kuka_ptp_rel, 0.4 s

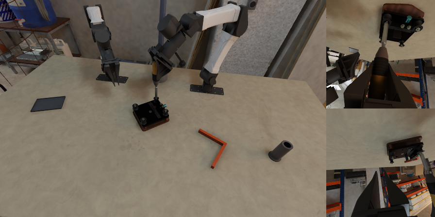R joints 32 -46 142 32 87 -3, 263 -166 132, 63 45 -63, -59 81 -1, 16. L joints 54 -19 113 40 90 0, 252 36 197, 42 -59 -69, 81 58 0, 34. Camera 841 160 618, -68 -11 -73, -17 99 1

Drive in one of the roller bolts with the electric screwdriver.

L: PTP_REL {A1 0.00, A2 0.41, A3 -0.03, A4 -0.04, A5 0.00, A6 0.00}
L: GRIP(24.0)
